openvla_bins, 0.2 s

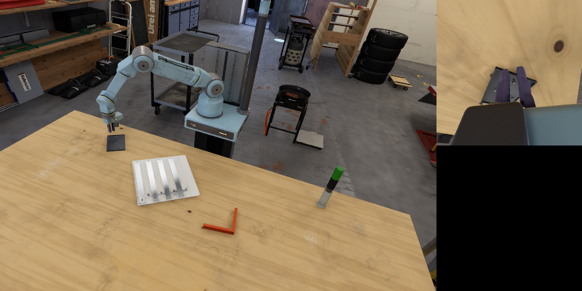R -624 -91 1528, -12 80 58, 58 -42 70, 12. Base. Camera 1691, 12 -80 -58

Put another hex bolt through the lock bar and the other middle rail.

128 129 130 128 128 128 43 128 128 128
